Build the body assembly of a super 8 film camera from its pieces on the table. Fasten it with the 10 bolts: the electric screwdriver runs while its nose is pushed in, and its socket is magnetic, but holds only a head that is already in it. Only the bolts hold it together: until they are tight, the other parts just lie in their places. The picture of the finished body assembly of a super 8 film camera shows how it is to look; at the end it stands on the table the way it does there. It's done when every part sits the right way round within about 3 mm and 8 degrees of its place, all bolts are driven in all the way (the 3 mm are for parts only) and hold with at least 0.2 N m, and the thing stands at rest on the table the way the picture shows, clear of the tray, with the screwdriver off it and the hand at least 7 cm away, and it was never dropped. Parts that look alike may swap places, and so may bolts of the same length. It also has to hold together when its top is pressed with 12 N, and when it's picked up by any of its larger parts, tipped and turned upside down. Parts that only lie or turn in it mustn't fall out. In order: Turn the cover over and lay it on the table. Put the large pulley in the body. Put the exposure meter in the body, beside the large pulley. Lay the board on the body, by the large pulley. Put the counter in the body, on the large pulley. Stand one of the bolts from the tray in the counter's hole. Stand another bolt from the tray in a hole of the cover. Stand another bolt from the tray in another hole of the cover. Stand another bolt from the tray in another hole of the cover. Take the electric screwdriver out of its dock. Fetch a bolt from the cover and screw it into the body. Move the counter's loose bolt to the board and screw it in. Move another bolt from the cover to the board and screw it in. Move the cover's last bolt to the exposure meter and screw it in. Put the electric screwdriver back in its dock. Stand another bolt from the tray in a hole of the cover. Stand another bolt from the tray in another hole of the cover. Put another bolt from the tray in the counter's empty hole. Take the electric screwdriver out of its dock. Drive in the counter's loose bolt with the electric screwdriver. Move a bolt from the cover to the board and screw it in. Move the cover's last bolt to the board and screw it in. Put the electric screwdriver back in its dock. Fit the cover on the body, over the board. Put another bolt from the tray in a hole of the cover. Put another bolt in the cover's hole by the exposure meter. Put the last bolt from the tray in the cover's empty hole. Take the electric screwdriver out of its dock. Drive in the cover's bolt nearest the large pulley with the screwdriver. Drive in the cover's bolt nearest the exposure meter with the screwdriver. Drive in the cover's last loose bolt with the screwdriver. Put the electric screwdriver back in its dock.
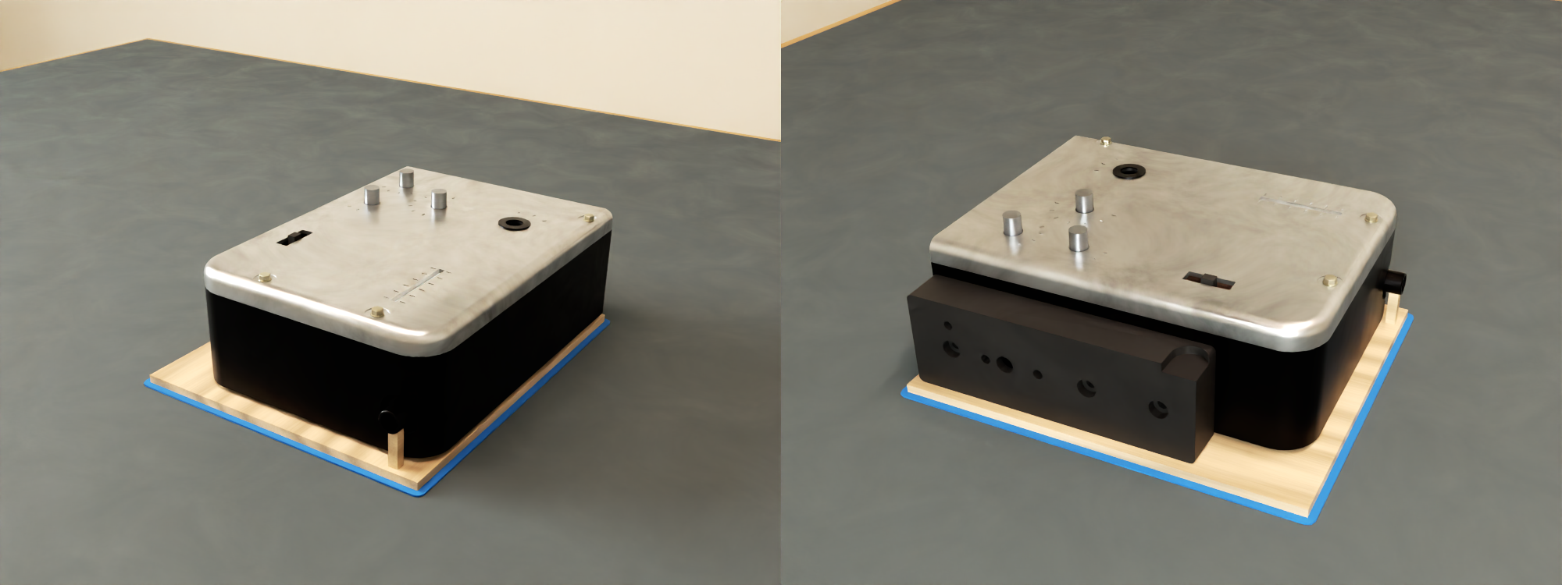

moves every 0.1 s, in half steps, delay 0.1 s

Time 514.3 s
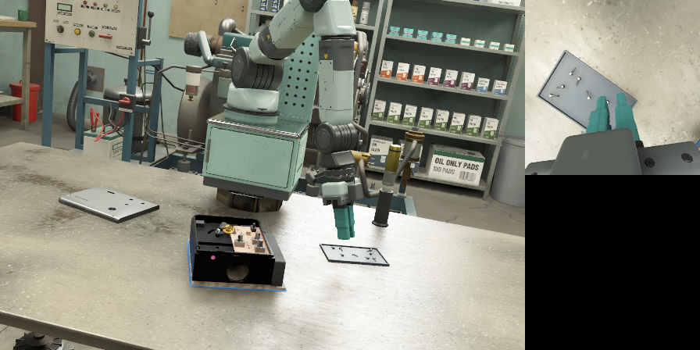C515 R571616551527594481442500419012e540482572

R530518521496490494500
R515510511
R505504504
hold
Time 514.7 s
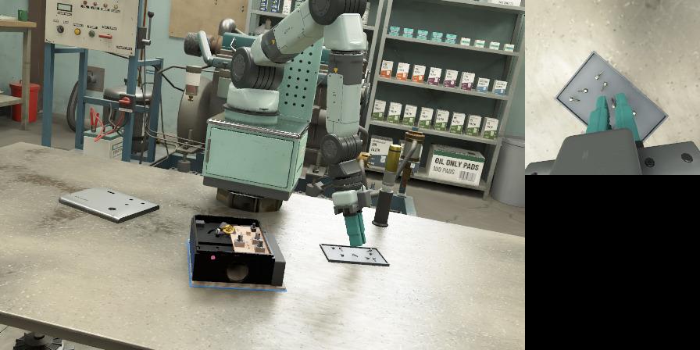C515 R577619555531593480447500415012e543485571

hold
hold
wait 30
R500500500497500497500
R502502501495500491500
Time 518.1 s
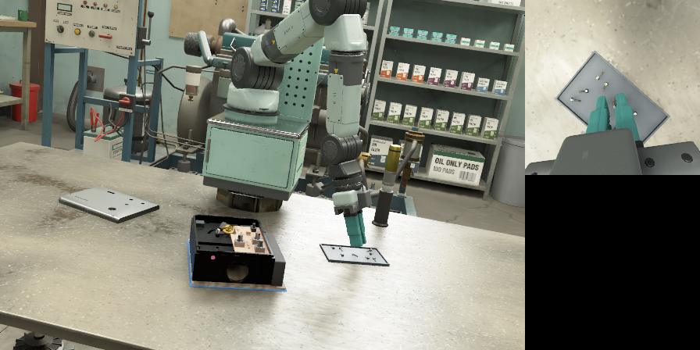C515 R577619555532592480447500415012e543485571

R500504500492498484500e472520473
R500508500486498477500
R498510499480498470500
R499510502478498465500
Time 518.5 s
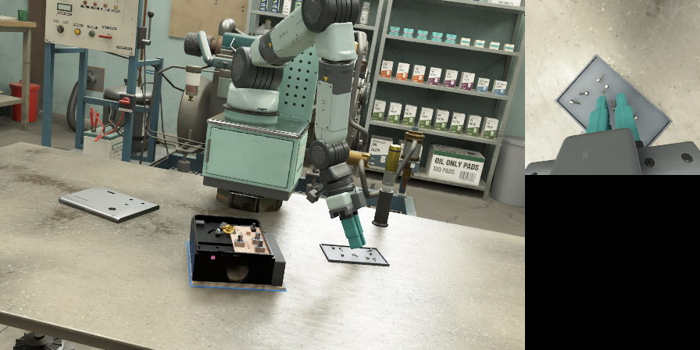C515 R577621555550581470448500415012e537491564

R499508502480500466500
R500508500484500472500
R500508500490500483500
R500508500495500491500
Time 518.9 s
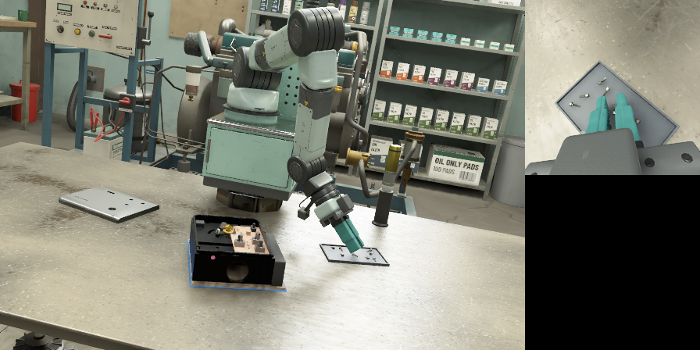C515 R577623555563568462448500415012e531504556

R500504500497500497500
R498502499
hold
hold
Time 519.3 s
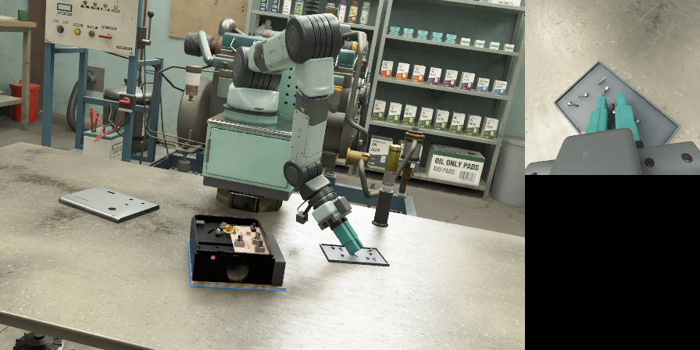C515 R576623555563567462448500415012e531506556

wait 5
R500502500
R500504500
R502506501
R502506501
R500506500
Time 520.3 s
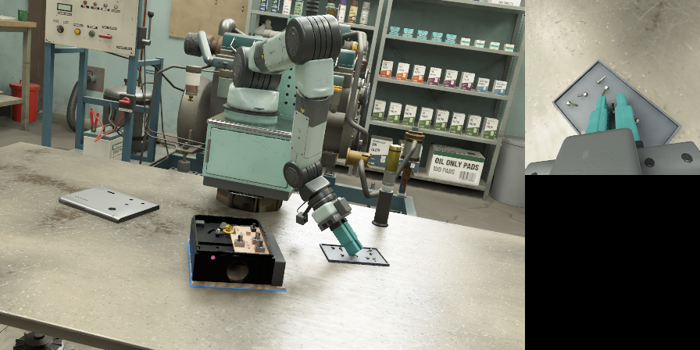C515 R577624555563567462448500414012e531507555

R500500500
hold
R500500500
hold
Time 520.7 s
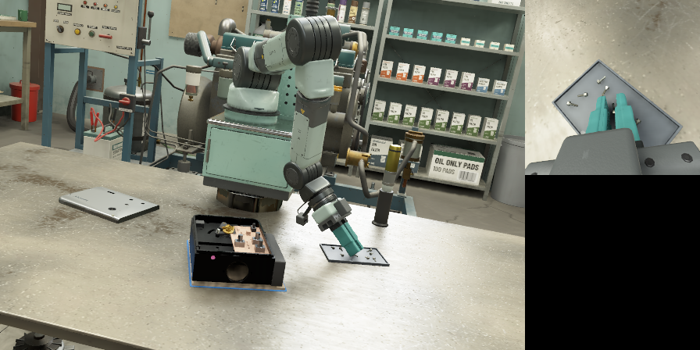C515 R577624555563567462448500414012e531507555

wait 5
R500500500500500500488
hold
hold
hold
